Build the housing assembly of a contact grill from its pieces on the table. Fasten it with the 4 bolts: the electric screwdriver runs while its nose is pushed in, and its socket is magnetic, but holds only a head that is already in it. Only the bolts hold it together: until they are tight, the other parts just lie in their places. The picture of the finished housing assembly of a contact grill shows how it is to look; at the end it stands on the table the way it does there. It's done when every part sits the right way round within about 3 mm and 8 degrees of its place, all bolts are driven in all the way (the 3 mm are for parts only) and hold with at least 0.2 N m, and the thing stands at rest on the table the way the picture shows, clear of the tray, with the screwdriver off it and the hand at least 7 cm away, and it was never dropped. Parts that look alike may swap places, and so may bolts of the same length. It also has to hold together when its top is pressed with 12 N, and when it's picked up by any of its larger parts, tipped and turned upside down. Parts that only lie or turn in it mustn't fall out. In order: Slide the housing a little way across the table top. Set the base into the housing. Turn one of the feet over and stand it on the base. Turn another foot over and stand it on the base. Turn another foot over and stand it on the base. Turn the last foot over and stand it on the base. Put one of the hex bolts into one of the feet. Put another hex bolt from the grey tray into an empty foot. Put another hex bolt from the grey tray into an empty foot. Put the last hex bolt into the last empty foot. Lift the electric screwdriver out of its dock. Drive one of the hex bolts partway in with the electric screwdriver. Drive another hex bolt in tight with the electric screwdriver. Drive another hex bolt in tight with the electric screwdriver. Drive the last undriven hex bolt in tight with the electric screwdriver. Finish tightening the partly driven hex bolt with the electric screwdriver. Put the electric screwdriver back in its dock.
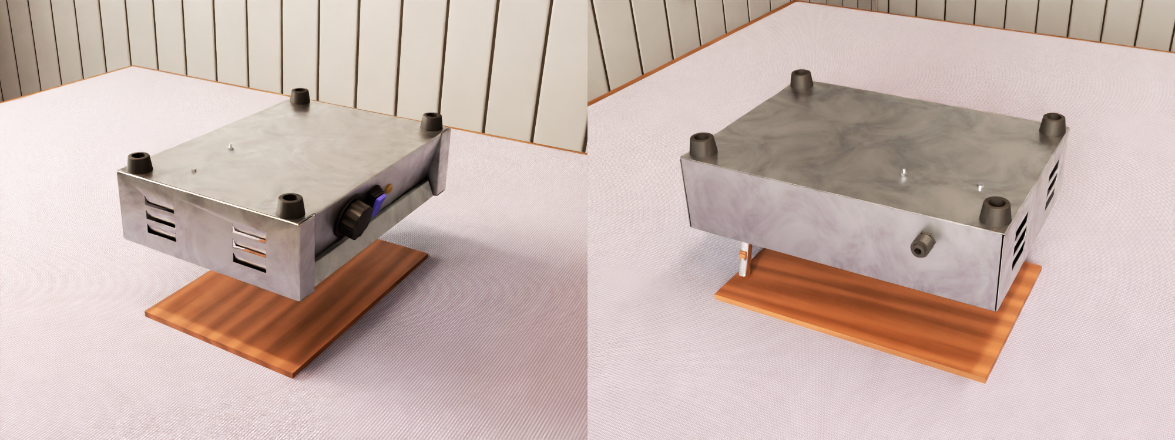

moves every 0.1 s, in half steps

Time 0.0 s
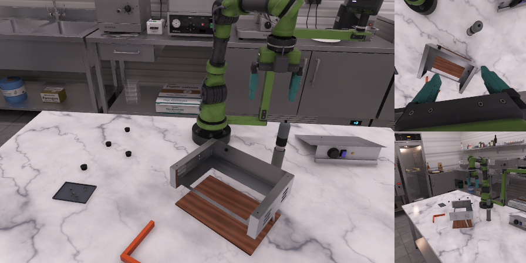C532 R553579425500600500600500493094e526535497

hold
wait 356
R498510500500492500500
R494524501500484500460
R490542500500470500460
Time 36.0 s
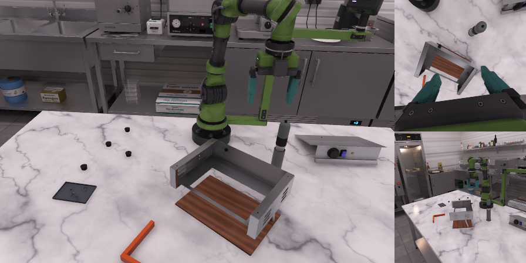C532 R553582425500600500600500502094e526535497

R488558499500458500460
R485572501500448500500
R481580502500442500500
R479584501500440500460
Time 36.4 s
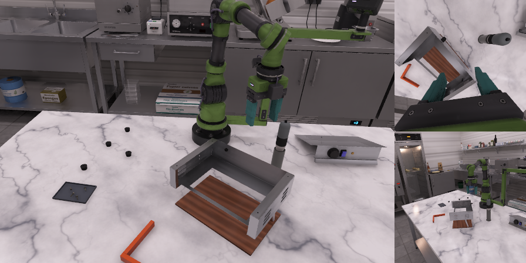C532 R549599425500600500591500542060e525535499

R479584501500440500463
R483580504500444500500
R485574505500452500500
R489562502500468500500
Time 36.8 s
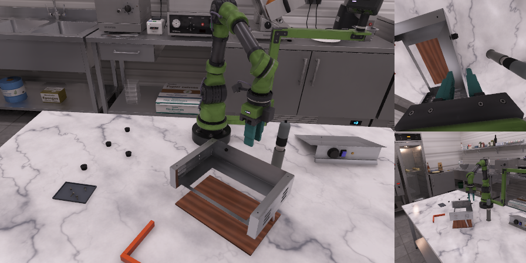C532 R545616426500600501567500574030e525535497

R494548499500486500500
R498528500
R500510500
hold
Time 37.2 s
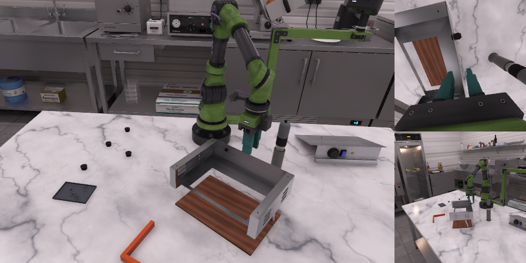C532 R545622426500600500565500576030e525535495

hold
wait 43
R500504500
R500518498
R503532497
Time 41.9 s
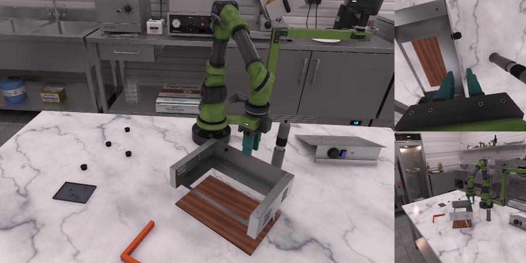C532 R545623426500600500565500576030e525536494

R502540499
R500540500498498500500
R500536500
R500528502500500500500
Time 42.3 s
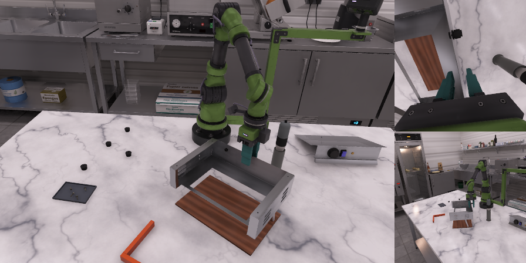C532 R545633425500600500564500577030e526536491

R500514500
hold
R500500500
R500500500500500500470
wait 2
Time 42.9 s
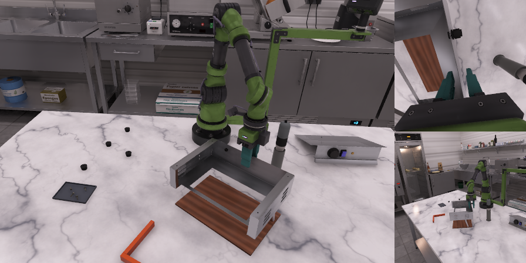C532 R545634425500600500564500576030e527537490

hold
hold
hold
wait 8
R498500501
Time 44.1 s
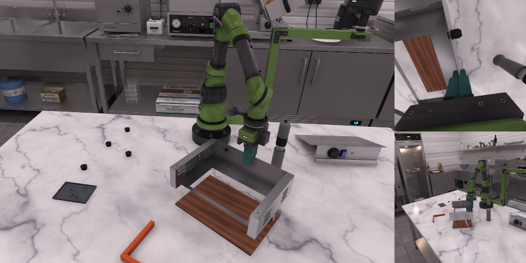C532 R545634425500600500565500576005e527537490

R491500510
R483500519
R477500528
R474500531
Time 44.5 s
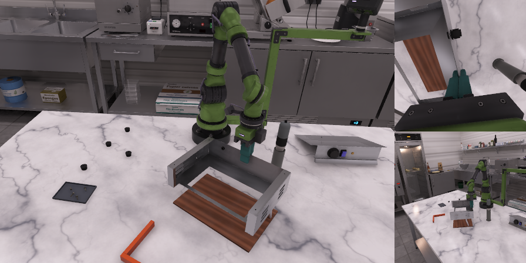C532 R542634429500600500563500578005e525536493

R477498530
R480498524
R489498514
hold
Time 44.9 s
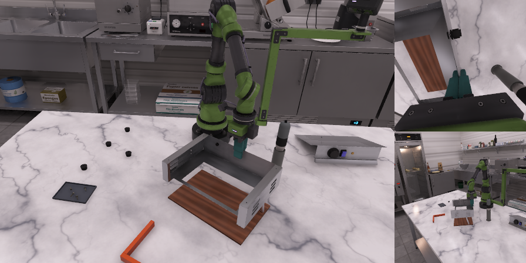C532 R538634434500600500563500577005e524535498

hold
hold
hold
R500498500500502500521
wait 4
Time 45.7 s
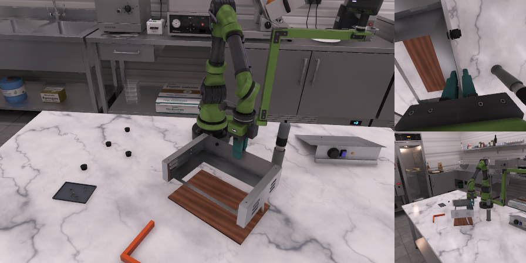C532 R538633434500600500564500577021e524535498

hold
hold
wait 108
R498484500
R500464500
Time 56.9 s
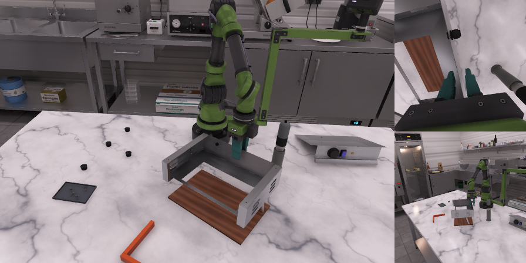C532 R538632434500600500564500577026e523535499

R505448495500502502500
R515438489499504504500
R539456474500508508500
R565488460499514514540
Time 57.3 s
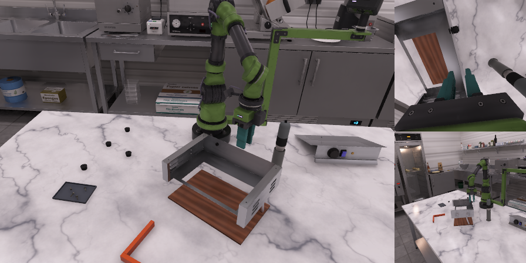C532 R543621431497600499567503574026e524535500

R583508453496516518540
R591516453494516517540
R593520464491518512540
R592520476489518510540
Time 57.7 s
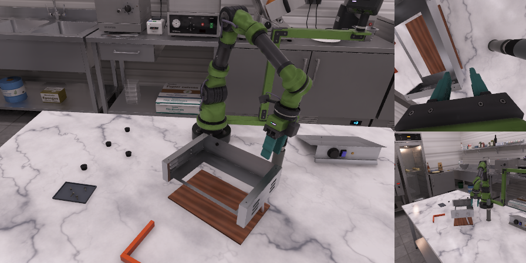C532 R562623421484599497575514565051e533539485

R593520487488516509531
R595518495486516507500
R598518502485516503500
R599518508484516500500
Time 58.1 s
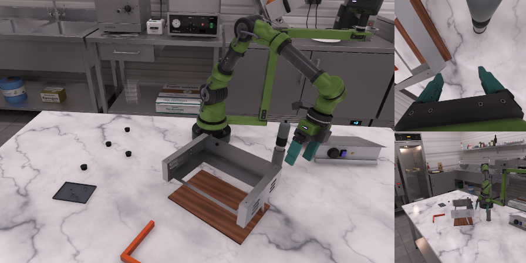C532 R583628420477597489581525553082e545545478

R598520519484516498500
R596520528485516494500
R590520535485516492500
R587518543486518491500e536518504
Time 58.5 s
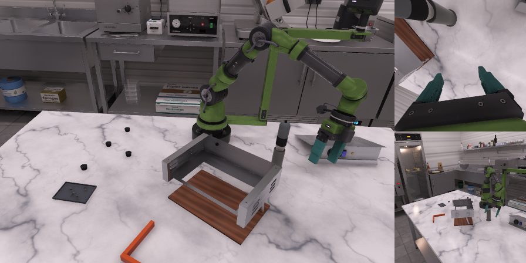C532 R604632426478596481588528539082e557550478

R582520552486518489500e527518500
R581520558487518487500e525518498
R577520565487520485500e521516497
R572518572490520481500e517516496
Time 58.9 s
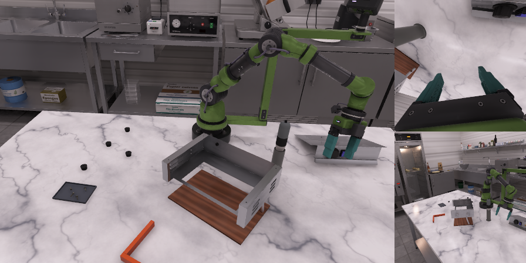C532 R622636438484595474595523522082e563554478

R562518576492522480500e513514495
R555516581495524478500e512512494
R549518581495522478500e513512499
R542522575496520481500e515512499
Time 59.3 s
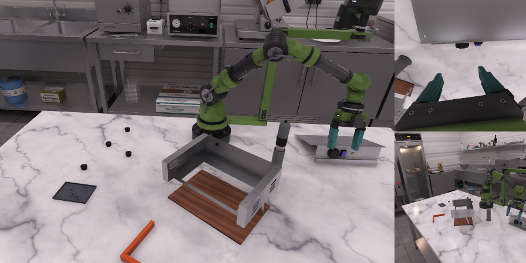C532 R635640456494595470600508505082e566557477

R528528556497516485500e515516495
R516534530500510492500
R507524514501504496500e507514489
hold
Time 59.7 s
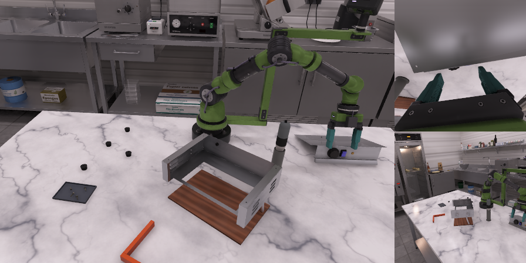C532 R640646464498595470600501497082e569561476

hold
hold
hold
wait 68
R500512498
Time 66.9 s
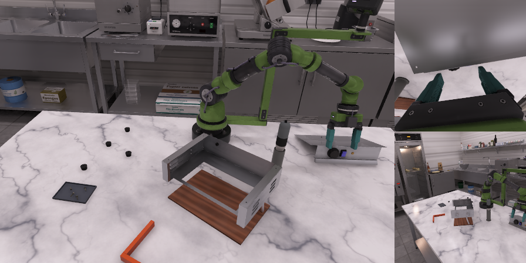C532 R640646464498595470600501497082e569561475

R501528494
R500540490
R501544488
R500542490
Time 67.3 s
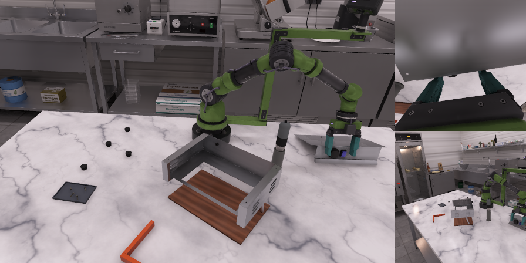C532 R640654462498595470600501497082e571564474

R499540494
R499532498500500498500
R500522500
R500514500
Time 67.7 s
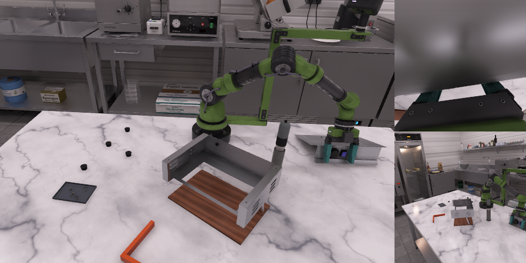C532 R640661461499595470600500497082e573567472

R500512500500500500460
R500510500500500500460
R500506502500500500460
hold
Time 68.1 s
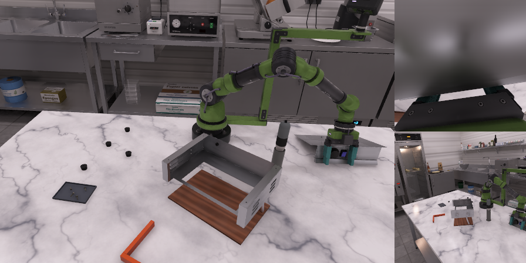C532 R640662461499595470600500497079e573568472

R501502504500500500460
R501502502500500500460
R501502502500500500490
R501502502500500500490
R501502502500500500490
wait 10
R501504502506500499500
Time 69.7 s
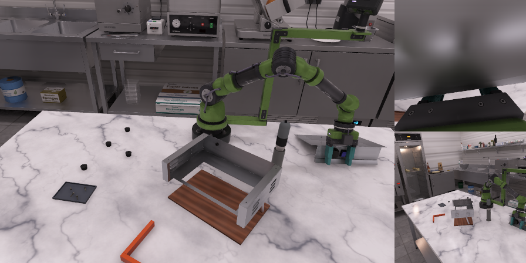C532 R639662461499595470600500497067e573568472

R502506500515500499500
R500508500518500500500
R500508500518500500500
R500504502518500500500
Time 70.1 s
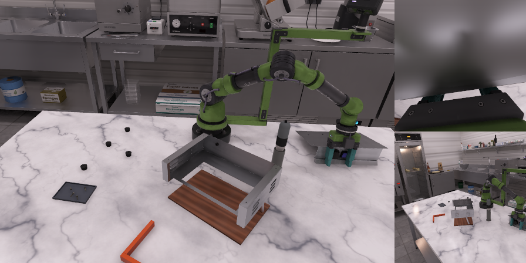C532 R639663460499598482600500497067e572570468

R500504502518500500500
R500504502518500500500
R500504500519500498500
R500504500519500498500
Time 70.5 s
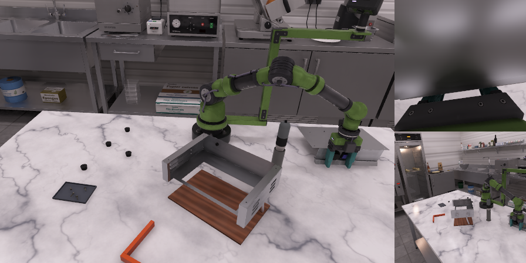C532 R639665460499600496600501497067e570573463

R500504498519500498500
R500500498516500500500
R500494498513500499500
R500486498
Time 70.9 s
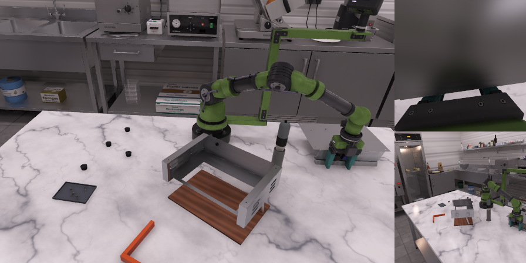C532 R639665460499600505600501497067e568576459

R502480500e494500492
R502480500504500499500
R500482500
R500486500
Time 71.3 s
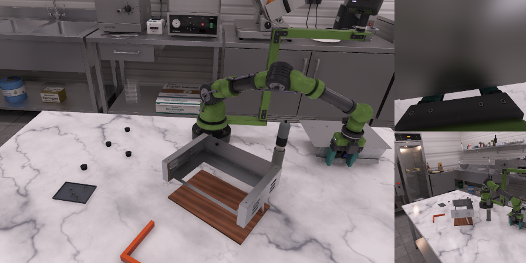C532 R639661460499600506600501497067e567575459

hold
hold
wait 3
R501496502505500497500
hold
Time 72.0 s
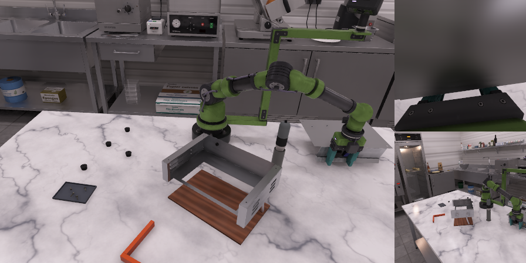C532 R639661460500600507600500497067e567575459

R500496500502500499500
hold
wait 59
R501492502504500499500
R501478504509500498500
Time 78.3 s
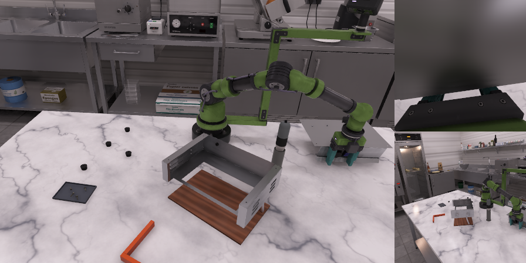C532 R639661460500600508600500497067e567575459

R499460504513500499500
R496442499516502500500
R492434490516502500500
R484436470515504499500
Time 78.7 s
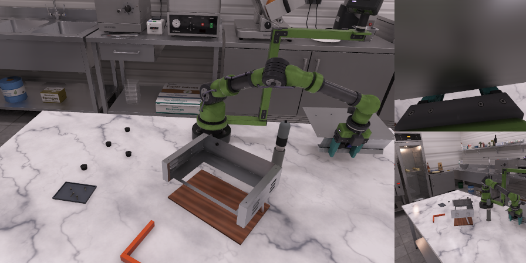C532 R638649459500598518600501496067e564572458

R476444453515508499500
R466450441515508499500
R463454438513508499500
R461456438506508499500
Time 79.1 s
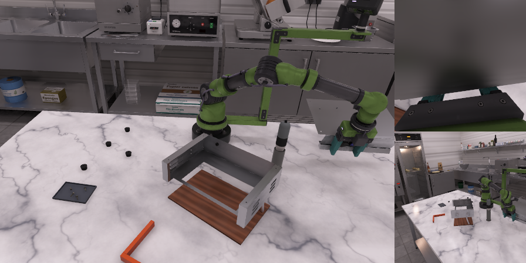C532 R630638445502597526600501490067e557570455

R459456439502508500500
R459458439501510502500e473492492
R457460439501510502500
R454462440502508500500
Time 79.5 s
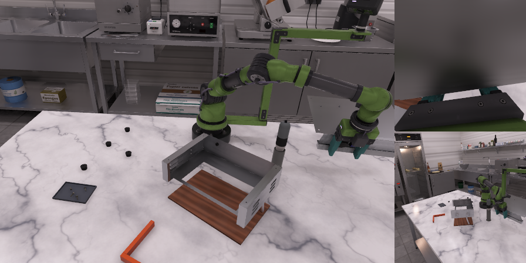C532 R621629432502597525599502484067e552568453

R452462442502508500500
R451464446502508500500
R448466449502510500500
R444468448502510500500
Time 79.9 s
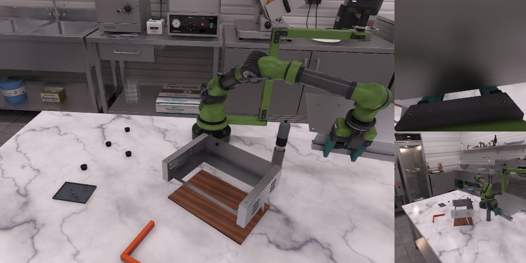C532 R609622420503597525597503477067e546566452

R442470448500508500500
R442470450502508499500
R441468452502510499500
R437472453502510500500e469500491
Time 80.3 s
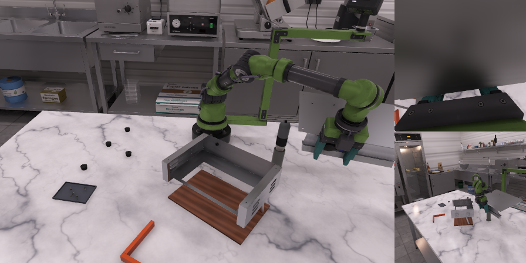C532 R596616408504597525596503471067e541565451

R434476458502508500500
R431480459502510500500
R431478461502510499500
R429480463502510499500
